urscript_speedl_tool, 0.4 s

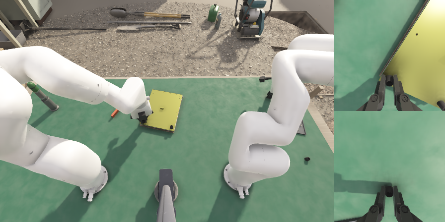R 630 763 619, 0 100 0, 46 0 89, 16. L -127 742 433, 0 100 0, 96 0 29, 16. Camera 795, 0 84 55, 100 0 0

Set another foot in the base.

speedl(in_tool([0.000, 0.000, 0.000, 0.00, 0.00, 0.00]), a=5) # right
rq_move(255) # right
speedl(in_tool([0.000, 0.000, 0.000, 0.00, 0.00, 0.00]), a=5) # left
rq_move(255) # left
